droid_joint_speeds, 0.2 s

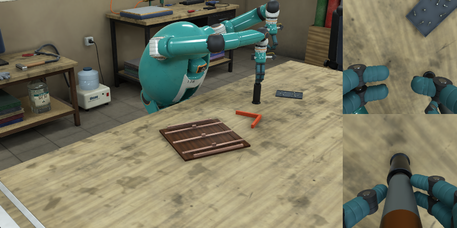R joints 130 19 -78 75 -79 90 -51, 460 141 144, 1 0 -100, 70 -71 0, 26, tips 0 -23 144, 12 20 145, -12 21 145. L joints 124 99 -67 119 -63 103 30, 400 311 258, 0 0 -100, 93 -37 0, 23, tips 0 20 130, 12 -19 130, -12 -20 131. Torso joints 367. Base. Camera 1552 -1543 813, -66 63 -41, 69 72 -1

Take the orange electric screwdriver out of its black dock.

[0.00, 0.00, 0.00, 0.00, 0.00, 0.00, 0.00, 0.89, 0.000, 0.064, -0.019, 0.000, -0.051, -0.011, 0.000, -0.050, -0.011, 0.00, 0.00, 0.00, 0.00, 0.00, 0.00, 0.00, 0.82, 0.000, 0.000, 0.000, 0.000, 0.000, 0.000, 0.000, 0.000, 0.000, 0.000, 0.000, 0.000, 0.00]
